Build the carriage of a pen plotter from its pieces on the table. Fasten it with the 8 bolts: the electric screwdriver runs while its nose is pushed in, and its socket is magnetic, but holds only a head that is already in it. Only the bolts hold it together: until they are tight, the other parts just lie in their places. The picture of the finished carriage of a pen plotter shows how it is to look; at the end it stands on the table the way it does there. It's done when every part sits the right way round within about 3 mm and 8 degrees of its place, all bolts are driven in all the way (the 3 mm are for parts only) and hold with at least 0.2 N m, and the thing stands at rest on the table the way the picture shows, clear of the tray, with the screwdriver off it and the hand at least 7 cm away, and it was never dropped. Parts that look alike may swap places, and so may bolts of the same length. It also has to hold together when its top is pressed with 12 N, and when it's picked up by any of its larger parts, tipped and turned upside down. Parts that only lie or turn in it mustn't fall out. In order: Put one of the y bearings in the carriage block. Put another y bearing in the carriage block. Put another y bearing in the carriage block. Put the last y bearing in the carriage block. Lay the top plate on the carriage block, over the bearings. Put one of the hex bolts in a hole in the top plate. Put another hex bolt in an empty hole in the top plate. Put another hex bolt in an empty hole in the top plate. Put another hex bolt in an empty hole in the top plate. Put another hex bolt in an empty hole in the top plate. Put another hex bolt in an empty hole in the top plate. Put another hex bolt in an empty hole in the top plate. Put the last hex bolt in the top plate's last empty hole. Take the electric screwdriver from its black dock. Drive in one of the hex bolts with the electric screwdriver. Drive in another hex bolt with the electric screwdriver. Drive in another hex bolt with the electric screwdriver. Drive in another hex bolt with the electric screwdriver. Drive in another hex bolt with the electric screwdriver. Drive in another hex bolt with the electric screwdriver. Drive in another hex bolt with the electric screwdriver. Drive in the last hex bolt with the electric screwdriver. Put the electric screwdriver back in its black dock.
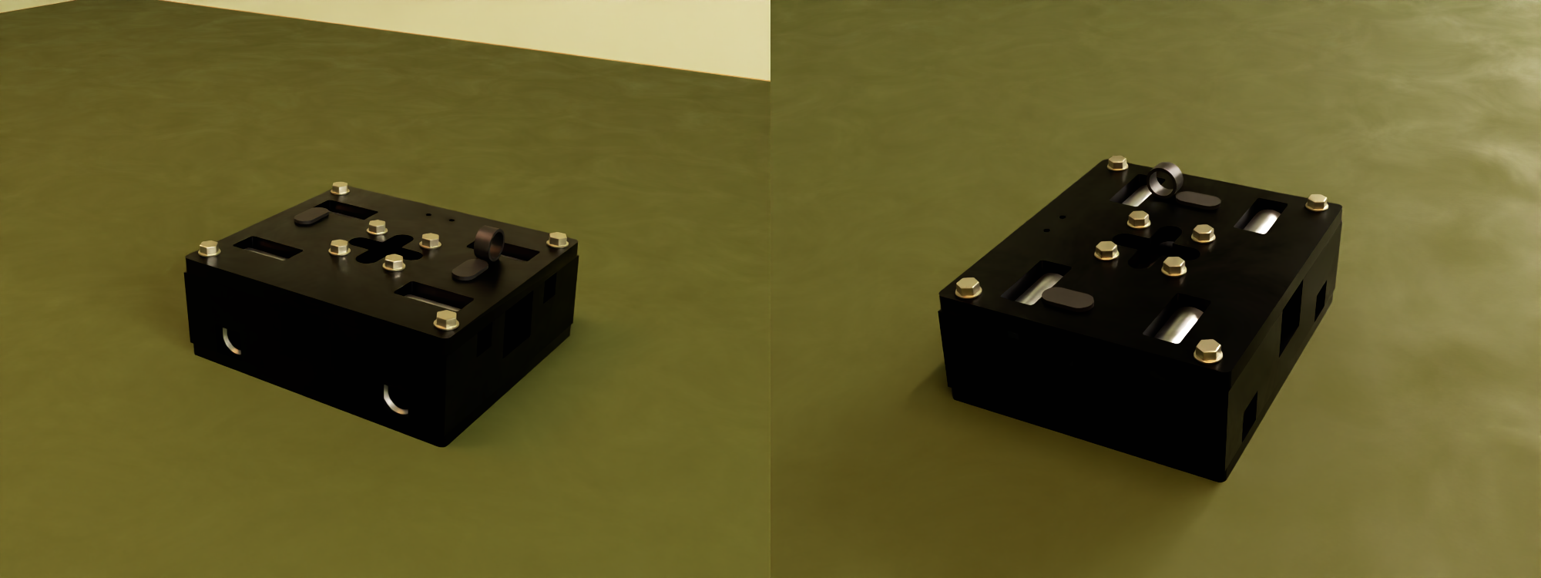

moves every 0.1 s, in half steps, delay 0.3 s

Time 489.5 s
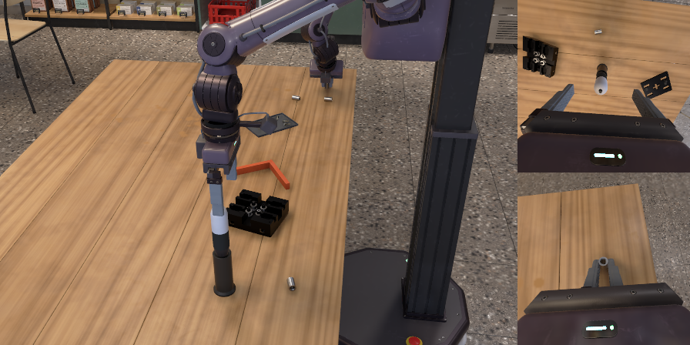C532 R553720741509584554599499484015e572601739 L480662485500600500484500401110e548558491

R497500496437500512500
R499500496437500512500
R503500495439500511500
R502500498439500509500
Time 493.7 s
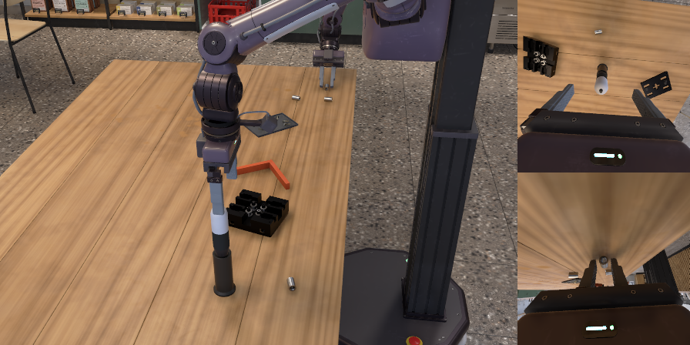C532 R553721740489570430599500485026e581604740 L481661485500600500484500401110e548558491

R497472494518484521503
R497474486528470531500
R496480480537460538504e571462497
R497486482544450539500
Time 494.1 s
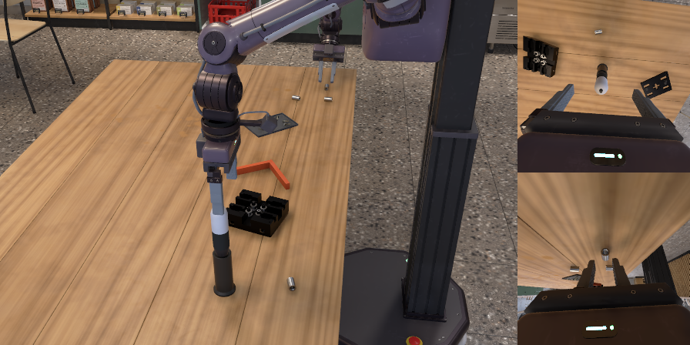C532 R552716741487573433599507488034e585600741 L481662486500600500484500401110e548558491

R498490488545442536500e555470492
R499492494546436528500
R502492500546434520504
R505494505545430512500
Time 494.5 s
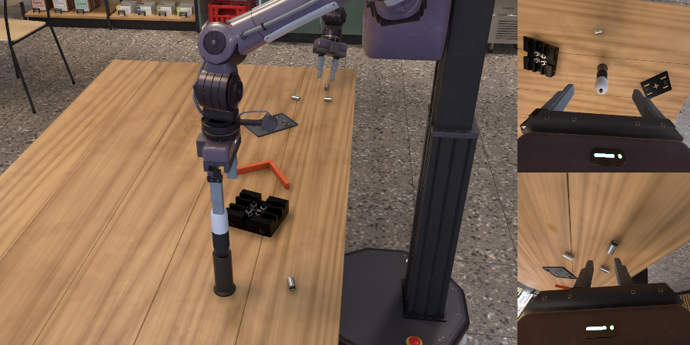C532 R551712737483586452591532527038e601592740 L481661485500600500484500401110e548557491

R508496511543428504500
R508498513538430497500
R508502511533436494500
R506504509525450493500
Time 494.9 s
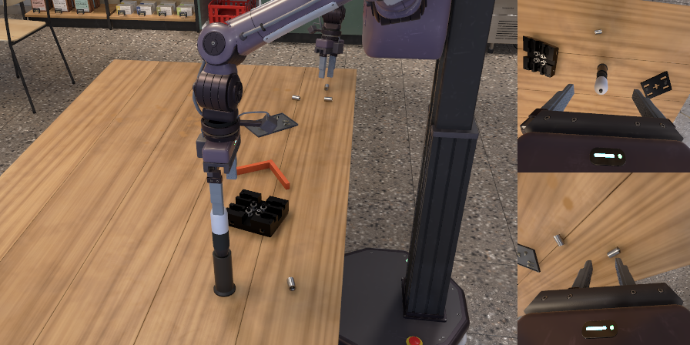C532 R552711738490597477558524578042e608588739 L481661485500600500484500401110e548557491

R503502508515468495500
R503500504508484499500
hold
hold
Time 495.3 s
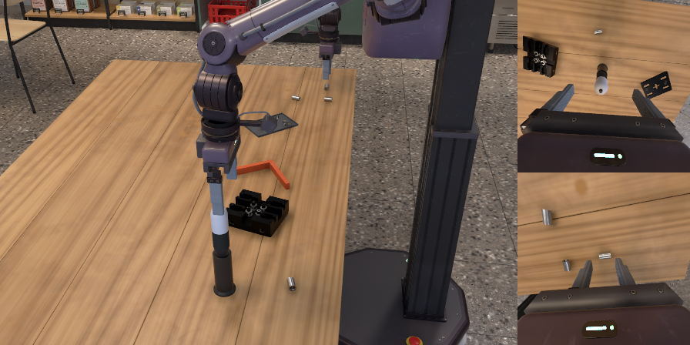C532 R553711740500600498520502598042e606588739 L480661485500600500484500401110e548557491

hold
hold
hold
hold
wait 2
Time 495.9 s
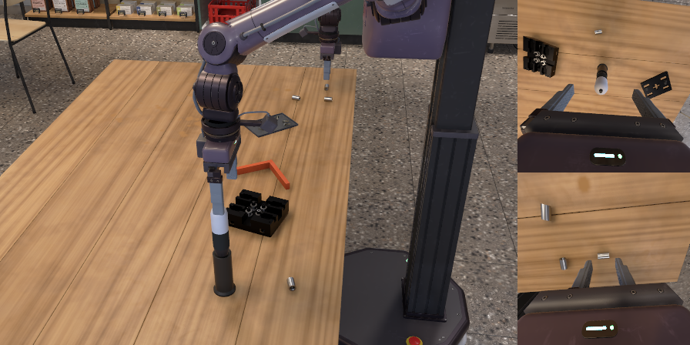C532 R553711740500600500516500599042e606588739 L481661485500600500484500401110e548557491

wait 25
R502504500500500500503
R502514500
R502524500500500500494
R502534500
R502538500500500500490
R502526500
